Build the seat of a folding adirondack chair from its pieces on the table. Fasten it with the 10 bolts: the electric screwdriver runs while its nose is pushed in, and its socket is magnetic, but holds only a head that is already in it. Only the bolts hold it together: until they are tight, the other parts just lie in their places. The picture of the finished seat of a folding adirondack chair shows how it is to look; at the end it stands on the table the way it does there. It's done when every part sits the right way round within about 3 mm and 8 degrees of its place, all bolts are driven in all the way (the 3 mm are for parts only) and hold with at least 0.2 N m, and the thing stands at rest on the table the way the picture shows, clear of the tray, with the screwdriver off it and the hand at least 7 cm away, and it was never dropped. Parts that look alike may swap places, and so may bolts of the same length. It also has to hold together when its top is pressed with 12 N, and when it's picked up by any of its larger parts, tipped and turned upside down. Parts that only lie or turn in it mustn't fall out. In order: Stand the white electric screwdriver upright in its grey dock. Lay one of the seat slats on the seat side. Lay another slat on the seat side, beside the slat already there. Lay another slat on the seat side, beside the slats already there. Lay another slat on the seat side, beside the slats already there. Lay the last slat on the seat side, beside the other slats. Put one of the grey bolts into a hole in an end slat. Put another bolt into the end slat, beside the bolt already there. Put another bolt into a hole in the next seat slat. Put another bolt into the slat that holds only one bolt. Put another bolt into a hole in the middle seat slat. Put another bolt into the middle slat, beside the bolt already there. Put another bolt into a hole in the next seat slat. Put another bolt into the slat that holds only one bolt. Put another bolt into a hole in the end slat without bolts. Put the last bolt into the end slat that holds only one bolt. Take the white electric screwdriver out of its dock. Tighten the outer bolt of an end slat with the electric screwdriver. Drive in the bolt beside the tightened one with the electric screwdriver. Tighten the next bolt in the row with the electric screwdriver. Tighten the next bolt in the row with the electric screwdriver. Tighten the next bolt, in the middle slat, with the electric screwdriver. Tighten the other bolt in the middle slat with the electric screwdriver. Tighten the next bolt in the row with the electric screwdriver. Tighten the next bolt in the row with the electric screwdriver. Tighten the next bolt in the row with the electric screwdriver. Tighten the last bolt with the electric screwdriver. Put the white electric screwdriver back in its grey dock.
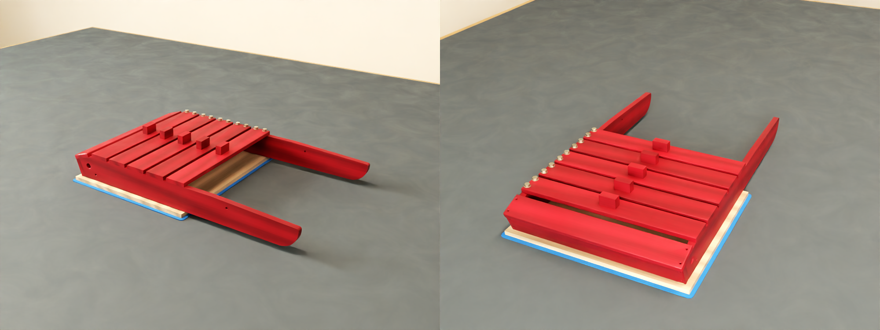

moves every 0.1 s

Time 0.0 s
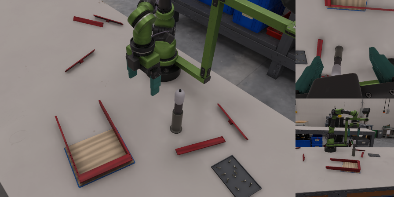C547 R495658413501600500434500575094e512598489

hold
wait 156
R502501500500499500500
R510506499500496501500
R521513498501492501495
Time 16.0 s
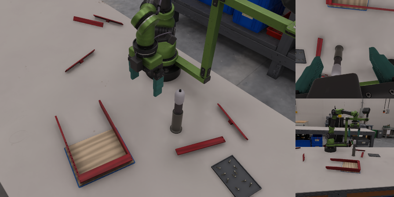C547 R498659412500600500431500572094e512598489

R532519499502487502500
R540523502502484502487
R544525504501483502500
R546526505501482502493
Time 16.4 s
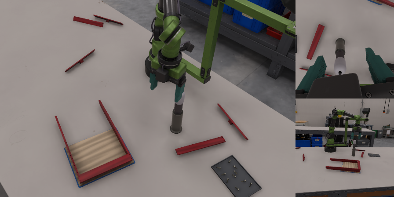C547 R515670413496600502416496554075e515598489

R547525508501481501500
R546525510501481501492
R546526513500481500500
R545528515500481500491
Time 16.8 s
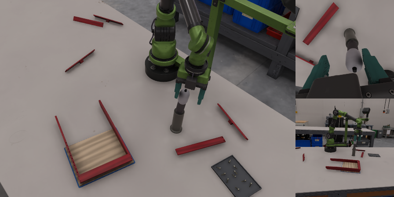C547 R535680418494600502404494528060e518598488

R545530518501481499500
R541529519500481499493
R541528523500481499500e504502495
R542528525500481498500
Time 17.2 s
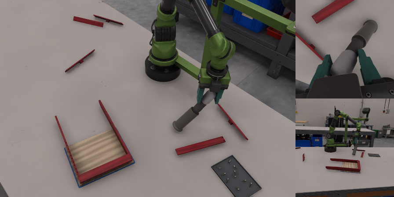C547 R554692427494600500400494499054e521599486

R539531528501481497500e503504489
R538533530502480496500e501506484
R533532530503482494500
R528528527504483493500e501506484
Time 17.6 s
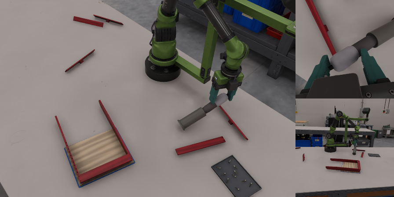C547 R569704439494600498405494471062e524601481

R522521522504487493500
R514512514503491494500
R507504506502495495500e494501496
hold
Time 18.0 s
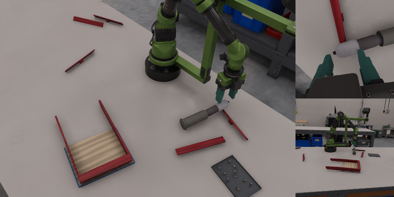C547 R574709444499600500408499460050e524603478

R500500500500500500500
hold
hold
hold
hold
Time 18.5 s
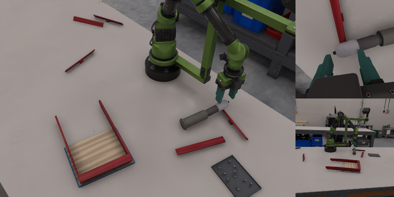C547 R574709444498600500408499460050e524603477

hold
hold
hold
hold
hold
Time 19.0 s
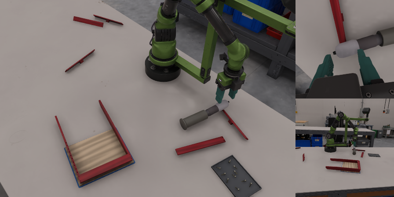C547 R574709444499600500408499460050e524603477

hold
hold
hold
hold
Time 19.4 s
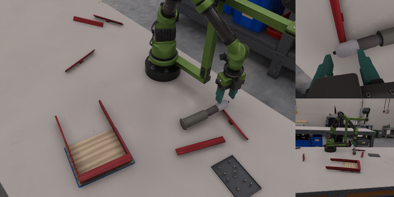C547 R574709444498600500408499460050e524603477

hold
hold
hold
hold
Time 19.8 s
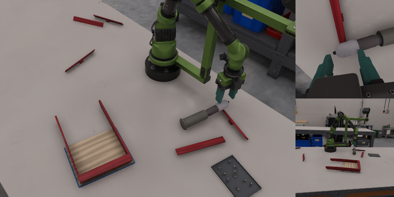C547 R574709444498600500408499460050e524603477

hold
hold
hold
hold
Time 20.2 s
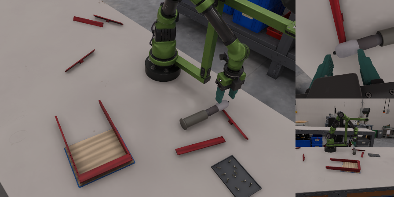C547 R574709444498600500408499460050e524603477

hold
hold
hold
hold
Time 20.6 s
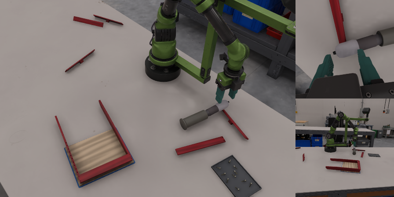C547 R574709444498600500408499460050e524603477

hold
hold
hold
hold
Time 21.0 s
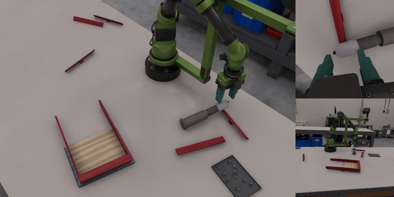C547 R574709444498600500408499460050e524603477

hold
hold
hold
hold
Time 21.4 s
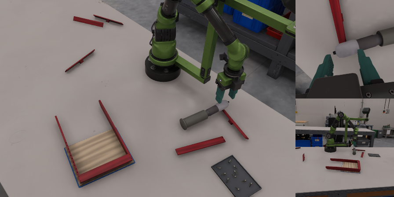C547 R574709444498600500408499460050e524603477

hold
hold
hold
hold
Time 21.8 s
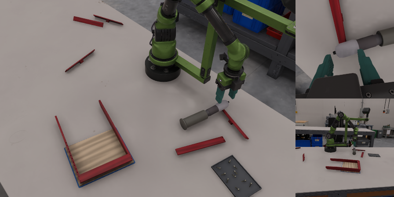C547 R574709444498600500408499460050e524603477

hold
hold
hold
hold
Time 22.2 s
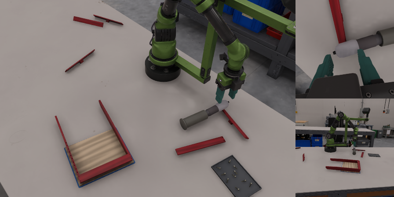C547 R574709444498600500408499460050e524603477

hold
hold
hold
hold
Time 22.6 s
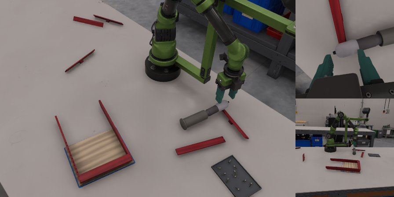C547 R574709444498600500408499460050e524603477

hold
hold
hold
hold
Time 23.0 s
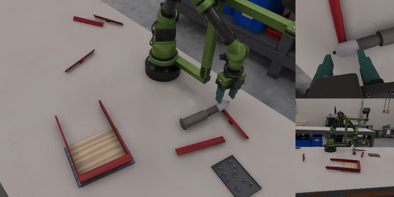C547 R574709444498600500408499460050e524603477

hold
hold
hold
hold
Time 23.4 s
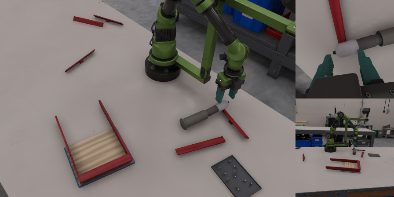C547 R574709444498600500408499460050e524603477

hold
hold
hold
hold
